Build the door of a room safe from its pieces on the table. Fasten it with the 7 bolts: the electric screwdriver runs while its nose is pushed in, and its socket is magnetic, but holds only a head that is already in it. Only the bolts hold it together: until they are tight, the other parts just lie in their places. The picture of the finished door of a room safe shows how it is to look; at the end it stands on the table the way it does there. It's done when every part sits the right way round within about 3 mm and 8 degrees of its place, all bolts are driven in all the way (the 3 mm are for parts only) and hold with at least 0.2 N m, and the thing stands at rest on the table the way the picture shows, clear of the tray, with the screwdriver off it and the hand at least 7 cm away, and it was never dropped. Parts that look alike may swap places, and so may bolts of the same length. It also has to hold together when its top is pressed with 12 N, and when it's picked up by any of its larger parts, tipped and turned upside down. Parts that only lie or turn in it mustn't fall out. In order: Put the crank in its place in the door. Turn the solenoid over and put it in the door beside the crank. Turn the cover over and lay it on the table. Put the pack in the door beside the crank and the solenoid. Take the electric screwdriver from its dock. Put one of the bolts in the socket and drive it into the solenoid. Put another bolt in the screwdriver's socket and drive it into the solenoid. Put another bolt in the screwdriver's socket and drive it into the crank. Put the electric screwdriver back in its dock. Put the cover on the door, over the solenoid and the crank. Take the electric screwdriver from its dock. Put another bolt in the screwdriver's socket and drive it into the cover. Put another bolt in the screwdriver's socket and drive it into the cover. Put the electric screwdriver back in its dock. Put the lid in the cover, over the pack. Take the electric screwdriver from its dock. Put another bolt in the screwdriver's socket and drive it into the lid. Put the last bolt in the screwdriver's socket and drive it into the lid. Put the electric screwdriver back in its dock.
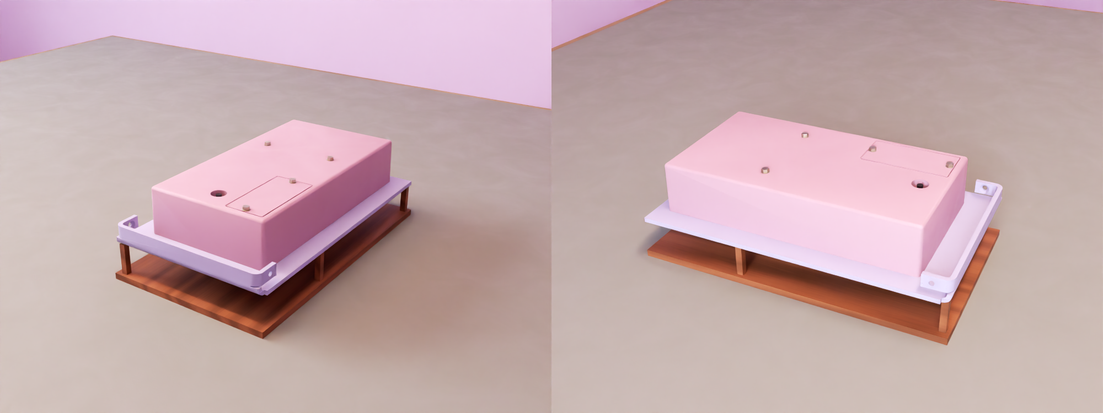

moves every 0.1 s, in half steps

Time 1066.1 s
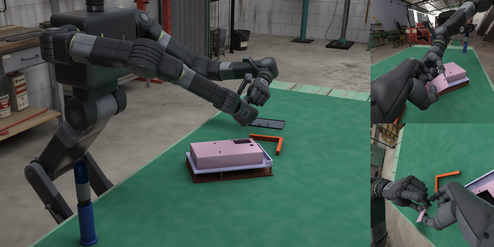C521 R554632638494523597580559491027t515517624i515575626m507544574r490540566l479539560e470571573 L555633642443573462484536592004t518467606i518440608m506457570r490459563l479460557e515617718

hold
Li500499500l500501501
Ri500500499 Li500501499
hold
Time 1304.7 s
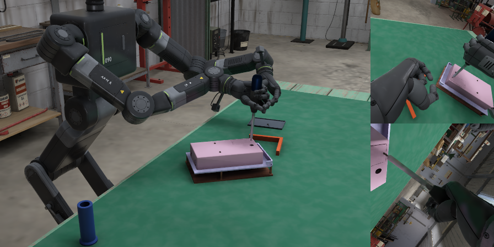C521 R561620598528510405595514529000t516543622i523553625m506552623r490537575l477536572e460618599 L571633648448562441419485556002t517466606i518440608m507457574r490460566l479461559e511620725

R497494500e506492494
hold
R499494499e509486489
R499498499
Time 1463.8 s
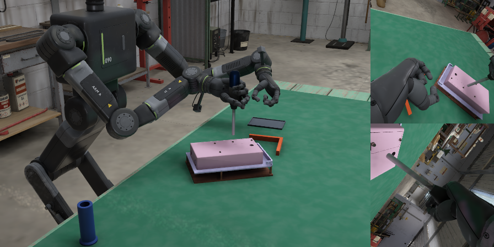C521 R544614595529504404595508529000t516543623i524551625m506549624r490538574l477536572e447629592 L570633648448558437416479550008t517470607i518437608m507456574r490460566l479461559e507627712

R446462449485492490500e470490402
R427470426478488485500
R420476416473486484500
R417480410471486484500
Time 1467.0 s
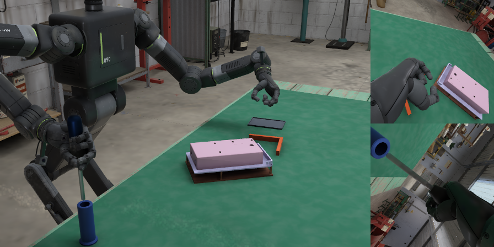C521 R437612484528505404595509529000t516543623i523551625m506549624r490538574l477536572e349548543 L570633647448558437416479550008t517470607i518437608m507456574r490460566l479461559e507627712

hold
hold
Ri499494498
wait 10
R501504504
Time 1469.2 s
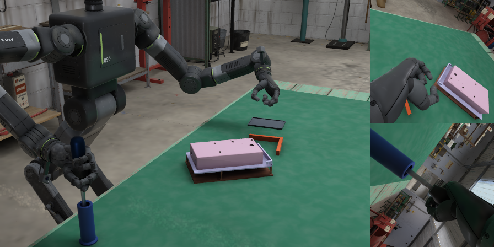C521 R437628485527505404596509528000t516544623i524551626m506549624r490538574l477536572e353558538 L570633647448558437416479550008t517470607i518437608m507456574r490460566l479461559e507627712

R499550501
R499536501
R500526503
R500512503
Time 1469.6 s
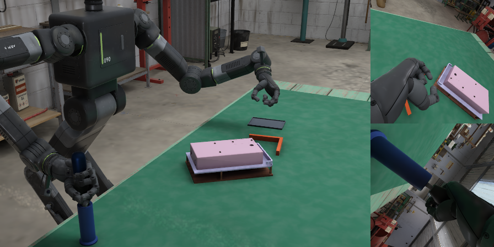C521 R437637485528505404596509528000t516544623i524551626m506549624r490538574l477536572e356565536 L570633647448558437416479550008t517470607i518437608m507456574r490460566l479461559e507627712

R500502503
hold
Ri497493497
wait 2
R501498501
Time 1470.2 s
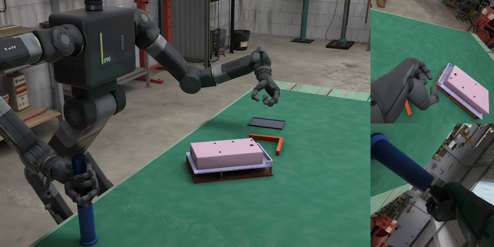C521 R437637485527505404596509528000t516543623i523551625m506549624r490538574l477536572e356565536 L570633647448558437416479550008t517470607i518437608m507456574r490460566l479461559e507627712

R501500501
R503504503
R503506503
R503508503
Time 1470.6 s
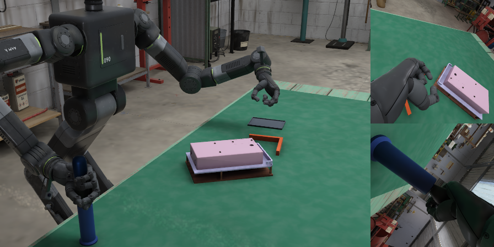C521 R437639485527505404596509528000t516543623i523551625m506549624r490538574l477536572e356566536 L570633647448558437416479550008t517470607i518437608m507456574r490460566l479461559e507627712

R503508503
R503508503
R500506503i499494498
R500504503
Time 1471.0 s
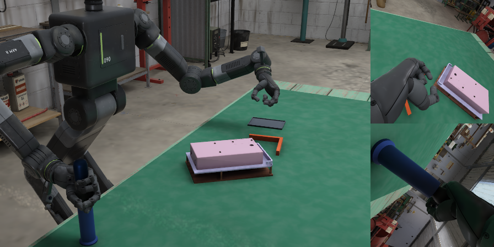C521 R438641485527505404596509528000t516543623i523551625m506549624r490538574l477536572e357568536 L570633647448558437416479550008t517470607i518437608m507456574r490460566l479461559e507627712

R500504503
R500506503i498493497
hold
hold
hold
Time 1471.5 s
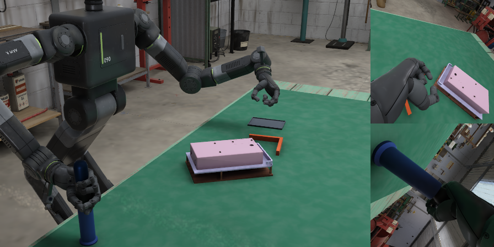C521 R438642485527506404596509528000t516543623i523551625m506549624r490538574l477536572e357569535 L570633648448558437416479550008t517470607i518437608m507456574r490460566l479461559e506627712

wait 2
R500500503497498500500i499494498r500503492l501503489
Rt500501500i500501501m500500499l500503490
Rt499484504i502516504m500512503r500501503l501501493
Rt499471504i500537502m500534505r499508526l501502512
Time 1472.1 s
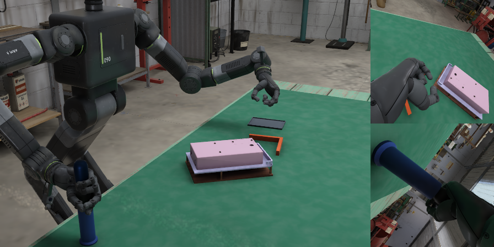C521 R438642485528505404596509528000t516541624i525557627m506552624r490538575l477536572e357569535 L570633648448558437416479550008t517470607i518437608m507456574r490460566l479461559e506627712

Rt498456502i499541500m499544504r496539546l498524533
Rt499464499i497532497m498541500r498561542l495559532
Rt500474497i497522496r499555521l495561518
Rt500484496i498514496m499512497r499531503
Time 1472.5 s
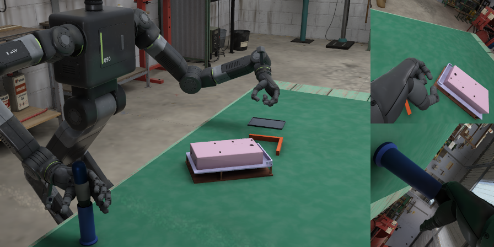C521 R438642485528505404595509528087t515497625i523598627m505600628r488592624l473587609e357569535 L570633648448558437416479550008t517470607i518437608m507456574r490460566l479461559e507627712

Rm499507498r500515498l499517494
Rl500507496
R499498501
R496498507
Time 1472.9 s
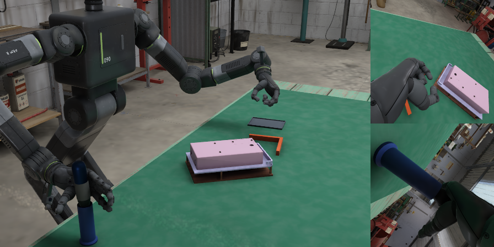C521 R438642485528505404595509528096t515488623i521605624m504606626r488606622l473602604e357569535 L570633648448558437416479550008t517470607i518437608m507456574r490460566l479461559e507627712

R493498515500500500500
R489496529
R488494542
R485490551
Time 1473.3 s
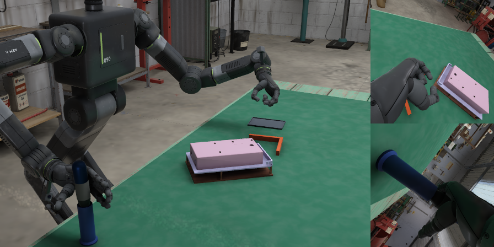C521 R436642490528505404595509528096t515487623i521605624m504607626r488606622l473602604e356567536 L570633647448558437416479550008t517470607i518437608m507456574r490460566l479461559e507627712

R482486553
R477484560
R476482565
R477478566
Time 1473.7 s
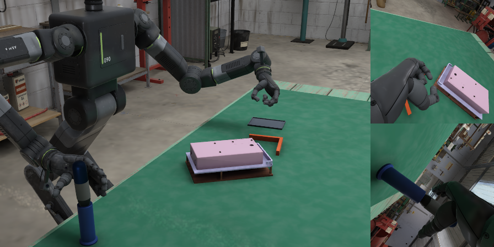C521 R431639501528505404595509528096t515487623i521605624m504607626r488606622l473602604e355563537 L570633648448558437416479550008t517470607i518437608m507456574r490460566l479461559e507627712

R477478563
R483482549
R489488532
R495494515
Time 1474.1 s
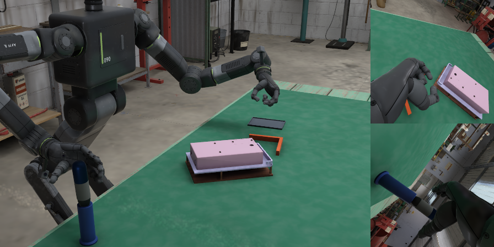C521 R428636511528505404595509528096t515487623i521605624m504607626r488606622l473602604e354559538 L570633648448558437416479550008t517470607i518437608m507456574r490460566l479461559e507627712

hold
hold
hold
hold
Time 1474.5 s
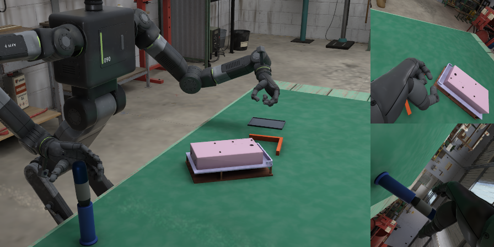C521 R427636512528505404595509528096t515487623i521605624m504607626r488606622l473602604e354559538 L570633648448558437416479550008t517470607i518437608m507456574r490460566l479461559e507627712

hold
hold
hold
hold
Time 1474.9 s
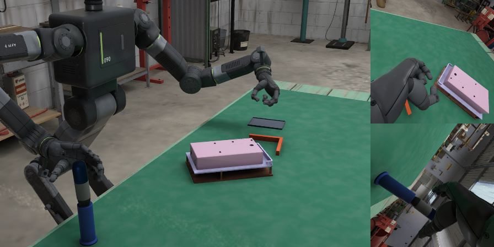C521 R427636512528505404595509528096t515487623i521605624m504607626r488606622l473602604e354559538 L570633648448558437416479550008t517470607i518437608m507456574r490460566l479461559e507627712

done
